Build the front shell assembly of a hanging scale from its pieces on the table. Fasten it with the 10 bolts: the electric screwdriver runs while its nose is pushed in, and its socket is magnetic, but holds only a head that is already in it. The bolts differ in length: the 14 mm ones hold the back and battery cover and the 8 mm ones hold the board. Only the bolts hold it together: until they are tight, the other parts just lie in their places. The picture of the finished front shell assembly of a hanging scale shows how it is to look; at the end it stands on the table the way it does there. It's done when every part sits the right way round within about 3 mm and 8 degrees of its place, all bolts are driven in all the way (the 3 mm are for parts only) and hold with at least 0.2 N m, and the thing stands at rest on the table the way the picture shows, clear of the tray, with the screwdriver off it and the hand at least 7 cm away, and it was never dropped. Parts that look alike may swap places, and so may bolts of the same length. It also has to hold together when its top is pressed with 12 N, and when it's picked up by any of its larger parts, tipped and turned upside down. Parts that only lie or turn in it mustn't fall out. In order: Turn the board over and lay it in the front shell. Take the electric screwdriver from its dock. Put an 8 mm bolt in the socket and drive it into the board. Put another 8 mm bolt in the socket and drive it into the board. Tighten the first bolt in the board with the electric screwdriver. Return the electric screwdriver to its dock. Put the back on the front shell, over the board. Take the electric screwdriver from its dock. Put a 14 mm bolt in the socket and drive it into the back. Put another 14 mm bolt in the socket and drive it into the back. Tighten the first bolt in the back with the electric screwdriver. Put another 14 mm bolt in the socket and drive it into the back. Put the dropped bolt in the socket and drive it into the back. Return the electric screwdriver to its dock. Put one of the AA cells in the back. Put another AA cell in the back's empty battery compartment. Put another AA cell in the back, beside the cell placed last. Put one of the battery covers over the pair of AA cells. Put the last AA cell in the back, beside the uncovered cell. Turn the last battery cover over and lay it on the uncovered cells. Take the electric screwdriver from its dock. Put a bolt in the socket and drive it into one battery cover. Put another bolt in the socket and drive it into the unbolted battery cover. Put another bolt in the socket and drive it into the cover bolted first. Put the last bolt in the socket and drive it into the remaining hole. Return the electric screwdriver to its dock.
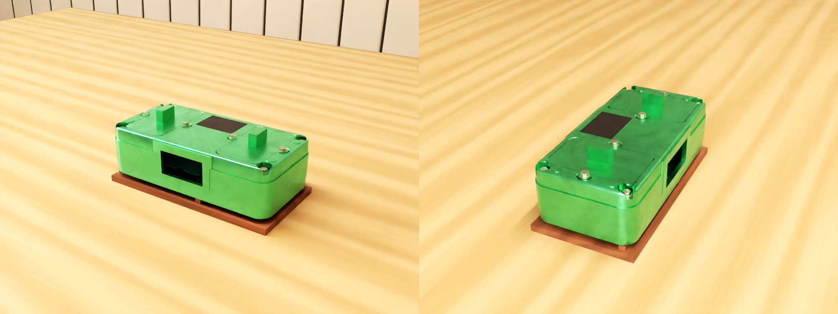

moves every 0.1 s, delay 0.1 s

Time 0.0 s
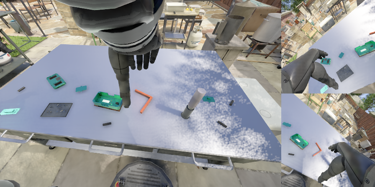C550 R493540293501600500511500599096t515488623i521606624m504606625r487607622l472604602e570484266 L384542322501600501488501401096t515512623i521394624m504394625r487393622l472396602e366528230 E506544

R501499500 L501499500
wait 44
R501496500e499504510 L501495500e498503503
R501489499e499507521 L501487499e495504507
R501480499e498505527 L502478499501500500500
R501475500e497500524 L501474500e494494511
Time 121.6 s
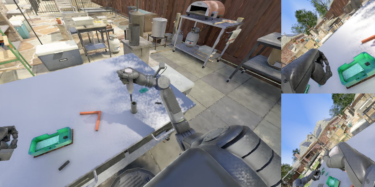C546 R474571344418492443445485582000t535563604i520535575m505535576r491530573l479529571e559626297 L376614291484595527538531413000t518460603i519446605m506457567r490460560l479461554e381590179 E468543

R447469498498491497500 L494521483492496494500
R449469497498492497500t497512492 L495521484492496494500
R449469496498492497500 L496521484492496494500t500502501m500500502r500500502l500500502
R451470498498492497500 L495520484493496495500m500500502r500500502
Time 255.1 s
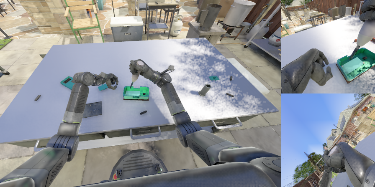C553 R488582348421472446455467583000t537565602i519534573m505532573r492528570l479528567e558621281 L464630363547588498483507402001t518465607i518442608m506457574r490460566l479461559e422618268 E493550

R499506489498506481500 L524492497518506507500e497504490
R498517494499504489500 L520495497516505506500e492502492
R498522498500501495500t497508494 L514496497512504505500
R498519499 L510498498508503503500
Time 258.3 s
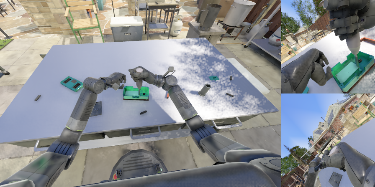C553 R486592344412492453455481588000t537565602i519534573m506532573r492528570l479528567e571621278 L475626362537591521471533410001t518465607i518442608m506457574r490460566l479461559e422620264 E493550

R500501499
R500501499
R500501499
R500498499
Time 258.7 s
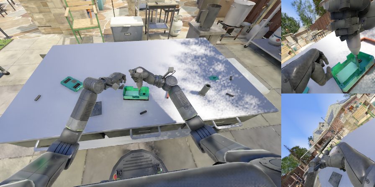C553 R486592344412492453456481588000t537565602i519534573m506532573r492528570l479528567e571621277 L475626362537591521471533410001t518465607i518442608m506457574r490460566l479461559e422620264 E493550

Rm499513483
hold
hold
hold
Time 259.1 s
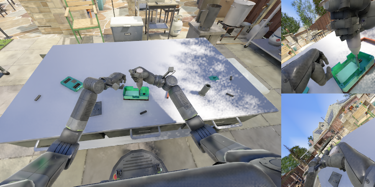C553 R486592344412492453455481588000t537565602i519534573m505532573r492528570l479528567e571621277 L475626362537591521471533410001t518465607i518442608m506457574r490460566l479461559e422620264 E493550

hold
hold
Rm500513483
Rr498512481
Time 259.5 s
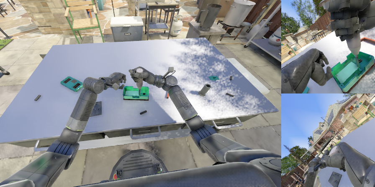C553 R486592344412492453455481588000t537565602i519534573m505532573r492528570l479528567e571621277 L475626362537591521471533410001t518465607i518442608m506457574r490460566l479461559e422620264 E493550

Rt498507495l499513480
hold
hold
hold
Rl498513480
Rt497507496
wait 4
Rl499513480
hold
Rl498513480
hold
hold
R500499498
Rt497506496
R499500498
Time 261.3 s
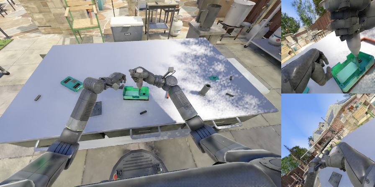C553 R486592344412492453455481588000t537566601i519534573m505532573r491528570l479528567e571621277 L475626362537591521471533410001t518465607i518442608m506457574r490460566l479461559e422620264 E493550

hold
Rt497506497
hold
R500499498i502508480
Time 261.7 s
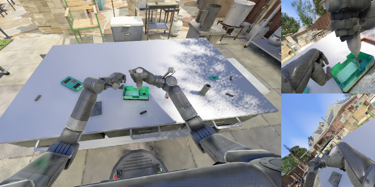C553 R486593344412492453455481588000t537565601i519534573m505532573r491528570l479528567e571621277 L475626362537591521471533410001t518465607i518442608m506457574r490460566l479461559e422620264 E493550

Rr499513481
R501499499
hold
hold
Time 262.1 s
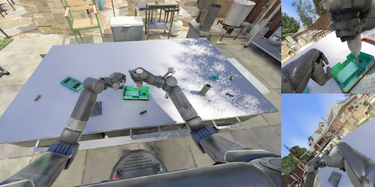C553 R486593344412492453455481587000t537565602i520534573m505532573r492528570l479528567e571621277 L475626362537591521471533410001t518465607i518442608m506457574r490460566l479461559e422620264 E493550

R500498499m500513483
R500499499
Rt497507496
R499500499
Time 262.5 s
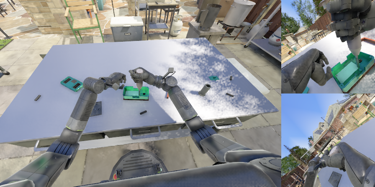C553 R486593344412492453455481588000t537565602i520534573m506532573r492528570l479528567e571621277 L475626362537591521471533410001t518465607i518442608m506457574r490460566l479461559e422620264 E493550

hold
hold
R500500499
Rl499513480
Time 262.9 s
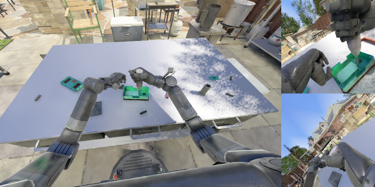C553 R486593344412492453455481588000t537565602i520534573m506532573r492528570l479528567e571621277 L475626362537591521471533410001t518465607i518442608m506457574r490460566l479461559e422620264 E493550

hold
hold
Rl498513480e481508492
hold
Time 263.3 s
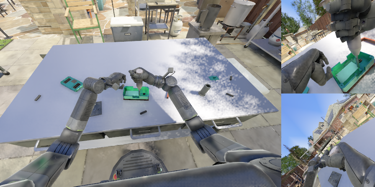C553 R486593344412492453455481587000t537565602i520534573m506532573r492528570l480528567e571621277 L475626362537591521471533410001t518465607i518442608m506457574r490460566l479461559e422620264 E493550

hold
R500501499500500500500
R501502499i501508480
R501502499
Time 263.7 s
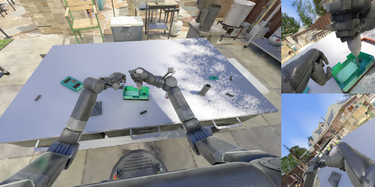C553 R486593344412493454455481588000t537565602i520534573m506532573r492528570l479528567e566623275 L475626362537591521471533410001t518465607i518442608m506457574r490460566l479461559e422620264 E493550

R500502499r498512481
R500502500499500501500
R500502500
R500503499
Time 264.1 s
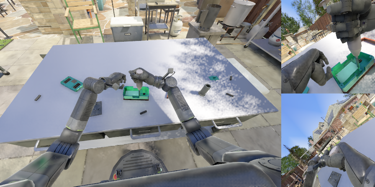C553 R486594344412492454456481588000t537565602i519534573m506532573r491528570l479528567e566623275 L475626362537591521471533410001t518465607i518442608m506457574r490460566l479461559e422620264 E493550

hold
R500502499
Ri502508480
R500502500
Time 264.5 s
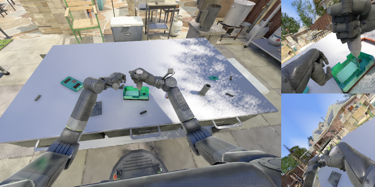C553 R486594344412492454456481588000t537565602i519534573m506532573r491528570l479528567e566624275 L475626362537591521471533410001t518465607i518442608m506457574r490460566l479461559e422620264 E493550

Rl498513481
hold
hold
R500503499
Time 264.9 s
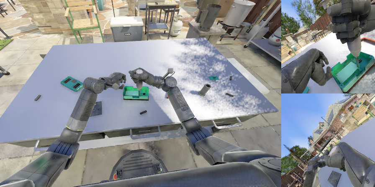C553 R486594344412492453455481587000t537565602i519534573m506532573r491528570l479528567e566623276 L475626363537591521471533410001t518465607i518442608m506457574r490460566l479461559e422620264 E493550

hold
hold
Rt496508496
hold
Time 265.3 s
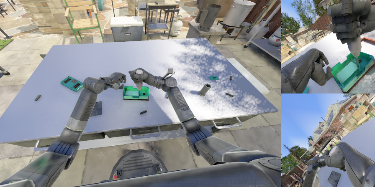C553 R486594344412493454456481588000t537565602i519534573m506532573r491528570l479528567e566624275 L475626363537591521471533410001t518465607i518442608m506457574r490460566l479461559e422620264 E493550

hold
Re485505494
Rt497508495m499513483l498513480
R500501500
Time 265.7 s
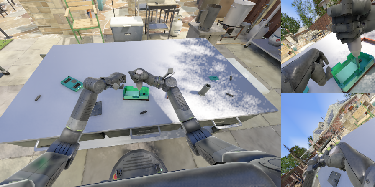C553 R486594344412493454456481588000t537565603i519534573m506532573r491528570l479528568e564624275 L475626363537591521471533410001t518465607i518442608m506457574r490460566l479461559e422620264 E493550

R500499500e504499501
R501497501499500500500
R500497504498500500500e509496505
R500497509495500500500
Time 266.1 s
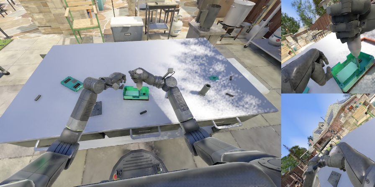C553 R486594344412493454455482588000t537565602i519534573m505532573r491528570l479528567e564624275 L475626362537591521471533410001t518465607i518442608m506457574r490460566l479461559e422620264 E493550

R501498516491500500500
R502498522488500501500m500513483
R502499524486500501500
R502500524486500500500e500490515
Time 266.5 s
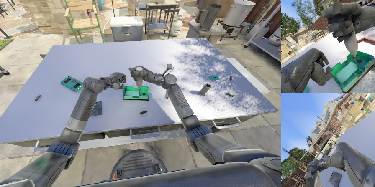C553 R486593350412487455455492589000t537565602i519534573m505532573r491528570l479528567e565621279 L475626362537591521471533410001t518465607i518442608m506457574r490460566l479461559e422620264 E493550

R501501522487500500500r499513482
R501501520488501500500t497508494
R501500514492501500500
R501499508495500500500
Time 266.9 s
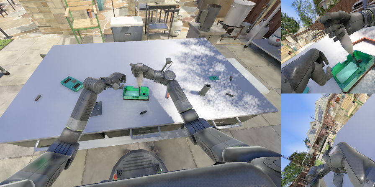C553 R486593358412478458455508589000t537565602i519534573m505532573r492528570l479528567e565618285 L475626362537591521471533410001t518465607i518442608m506457574r490460566l479461559e422620264 E493550

hold
hold
R500497499t497507496
hold
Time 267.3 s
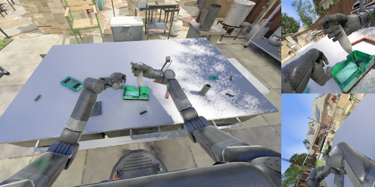C553 R487593362412475460455514589000t537566601i519534573m505532573r492528570l479528567e564617286 L475626362537591521471533410001t518465607i518442608m506457574r490460566l479461559e422620264 E493550

hold
hold
hold
Rt497507496r498512482
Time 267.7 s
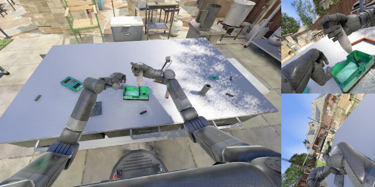C553 R487593362412475460456514589000t537566601i519534573m505532573r492528570l479528567e564617286 L475626362537591521471533410001t518465607i518442608m506457574r490460566l479461559e422620264 E493550

hold
hold
hold
Rt497507496
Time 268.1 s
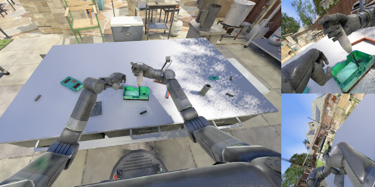C553 R487593362412475460456513589000t537565601i519534573m505532573r491528570l479528567e564617286 L475626362537591521471533410001t518465607i518442608m506457574r490460566l479461559e422620263 E493550

hold
hold
hold
hold
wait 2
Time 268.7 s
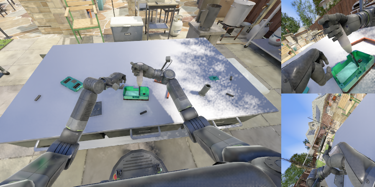C553 R487593362412475459455513589000t537565602i519534573m505532573r491528570l479528567e564617286 L475626362537591521471533410001t518465607i518442608m506457574r490460566l479461559e422620263 E493550

hold
hold
R499497499
Rr499513481
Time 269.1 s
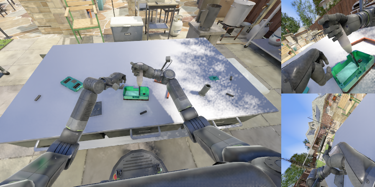C553 R487593362412475459455513589000t537565602i519534573m505532573r491528570l479528567e564617286 L475626362537591521471533410001t518465607i518442608m506457574r490460566l479461559e422620263 E493550

hold
R500497499
hold
hold
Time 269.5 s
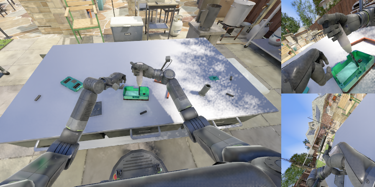C553 R486593362412475459455513589000t537565602i519534573m505532573r492528570l479528567e564617286 L475626362537591521471533410001t518465607i518442608m506457574r490460566l479461559e422620263 E493550

R500497499l498513479
hold
hold
hold
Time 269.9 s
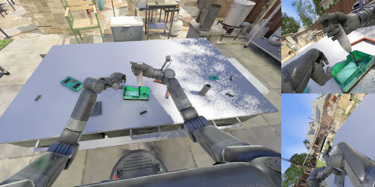C553 R487592362412475459455513589000t537565602i519534573m505532573r492528570l479528567e564617286 L475626362537591521471533410001t518465607i518442608m506457574r490460566l479461559e422620263 E493550

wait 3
Re488504496
hold
hold
R500498499
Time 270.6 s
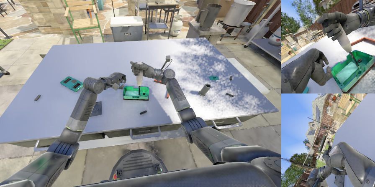C553 R487592362412475459455513589000t537565602i519534573m505532573r492528570l479528567e561618285 L475626362537591521471533410001t518465607i518442608m506457574r490460566l479461559e422620263 E493550

hold
Rr498512481
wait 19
Rr499513481
hold
hold
hold
hold
hold
hold
hold
hold
hold
hold
hold
hold
Ri501508480
hold
Rl499513480
hold
hold
hold
Ri502508480l498513480
hold
hold
hold
hold
hold
hold
hold
hold
hold
hold
hold
Rm500513484
hold
Rr498512481
hold
hold
hold
Rm500513483
hold
hold
hold
hold
hold
hold
hold
hold
hold
hold
hold
hold
Rr499513481
hold
hold
hold
hold
hold
hold
hold
Ri503508480
hold
hold
Rt498507496i502508480
Rm500512482
hold
hold
hold
hold
hold
Rt497507496l497512480
hold
hold
Rl498513480
Rm499513483
hold
Rt496507496
hold
Rl498513479
hold
hold
Ri501508480
hold
Rr498512481l499513480
hold
Rm500513483
hold
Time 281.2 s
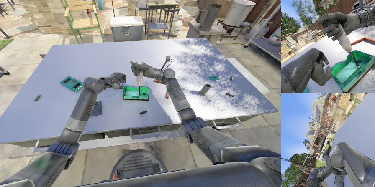C553 R487592362412475459455513589000t536565602i519534573m505532573r491528570l479528567e561618285 L475626362537591521471533410001t518465607i518442608m506457574r490460566l479461559e422620263 E493550

R500497499i502508480
R500494500 L496497498501499501500
R500488502e507495506 L491494496501498502500
R501479505l498513480e512490512 L481490492502497503500
R503472506501501499500 L473487488503495504500
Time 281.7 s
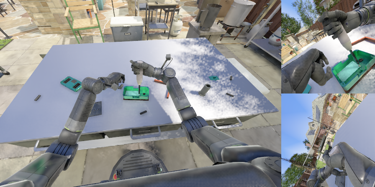C553 R487590362412475460456513589000t537565602i519534573m505532573r491528570l479528567e562617286 L473625361535591523472533410001t518465607i518442608m506457574r490460566l479461559e421620263 E493550

R516472499504504498500 L464483485504494506500
R530478488507507497500 L458479484505493507500
R542484479509510497500e537509474 L455477483505492508500
R545487474510510498500 L456477483505492508500
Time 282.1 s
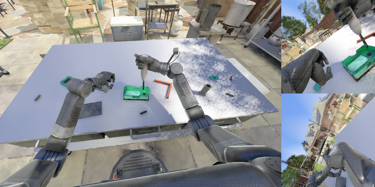C553 R493581362410478463460510591000t537565602i519534573m505532573r491528570l479528567e569616286 L460619357526592530476536410001t518465607i518442608m506457574r490460566l479461559e413620257 E493550

R545488474511510498500 L456478484505492508500
R544487475511510498500 L455479484505492508500
R544486476511510497500 L455479483505492508500
R545486476511510497500 L456478483505492508500
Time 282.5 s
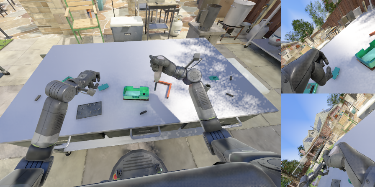C553 R512576351404486476476496597000t537565602i519534573m505532573r491528570l479528567e583619274 L439609351511591540483541411001t518465607i518442608m506457574r490460566l479461559e403618250 E493550

R540487478510509498500 L461480485504492507500
R534488480508507499500 L467483487504493506500
R524491486506505499500r499513481 L476488491503495504500
R517494492504503499500 L484491494502497503500
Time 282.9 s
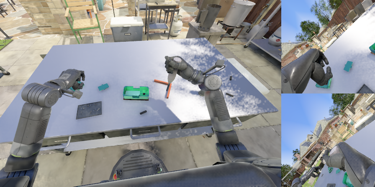C553 R527572343401491486488484598000t537565602i519534573m505532573r491528570l479528567e592620261 L423602346498589546488546412001t518465607i518442608m506457574r490460566l479461559e395615244 E493550

R509497497502501499500 L491495498
hold
hold
hold
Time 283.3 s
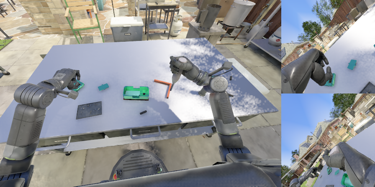C553 R530571342401492488490482598000t537565602i519534573m505532573r491528570l479528567e594620258 L420600345496588547489546412001t518465607i518442608m506457574r490460566l479461559e393614242 E493550

Ri503508480m501513483
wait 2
Rt497507496 B501494500
Ri502508480m500513483 B502483500
B503470500
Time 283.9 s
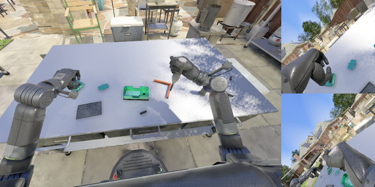C553 R530571342401492488490482598000t537565602i520534573m506532573r492528570l479528567e594620258 L420600345496588547489546412001t518465607i518442608m506457574r490460566l479461559e394614242 E493550

B504458500
Rm499513483 B505449500
B506442501
B506439501
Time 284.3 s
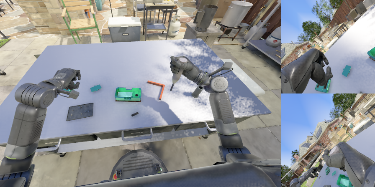C553 R531571342401492488490482598000t537565602i520534573m506532573r492528570l479528567e594620258 L421600345496588547489546412001t518465607i518442608m506457574r490460566l479461559e394614242 E493550

B507436501
B506438500
B506441500
B506447500
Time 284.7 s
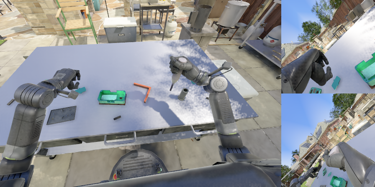C553 R530571342401492488490482598000t537565602i520534573m505532573r492528570l479528567e597620259 L420600345496588547489546412001t518465607i518442608m506457574r490460566l479461559e396614242 E493550

B505456500
B503466500
B502479500
hold
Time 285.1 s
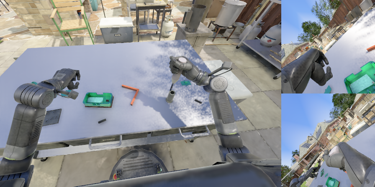C553 R530572342401492488490482598000t537565602i520534573m505532573r492528570l479528567e593620258 L419600345495588547489546412001t518465607i518442608m506457574r490460566l479461559e393614241 E493550

Rt498507495
R497498499
hold
hold
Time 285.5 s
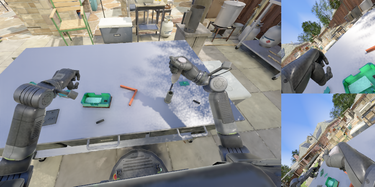C553 R530571342401492488489482598000t537565601i520534573m505532573r492528570l479528567e594620258 L420601345496588547489546412001t518465607i518442608m506457574r490460566l479461559e393614241 E493550

hold
Rt497506497
hold
hold
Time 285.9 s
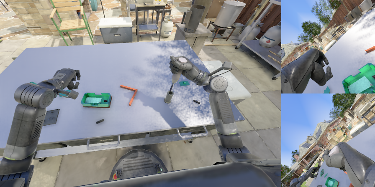C553 R530572342401492488490482598000t537566601i520534573m505532573r492528570l479528567e593620258 L420600345496588547489546412001t518465607i518442608m506457574r490460566l479461559e393614242 E493550

hold
Ri501508480r498512482
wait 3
Rt497506496
hold
Rm500513483
Rt497506497
R500500499
R501502499
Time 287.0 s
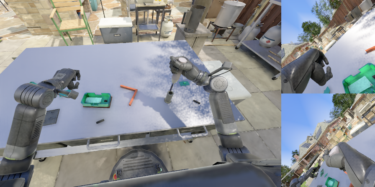C553 R530572342401492488490482598000t537565601i519534573m505532573r491528570l479528567e593620258 L420600345496588547489546412001t518465607i518442608m506457574r490460566l479461559e393614242 E493550

R502503498
R503504498i502508481
R502504498
R502504499501500499500
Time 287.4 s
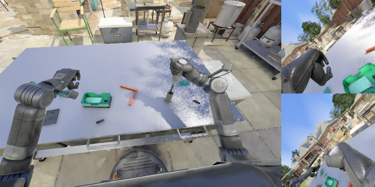C553 R531574342401492488490482598000t537565602i519534573m505532573r491528570l479528567e593621257 L420600345496588547489546412001t518465607i518442608m506457574r490460566l479461559e393614242 E493550

R502504499
R502504499
R501504499
R500505499
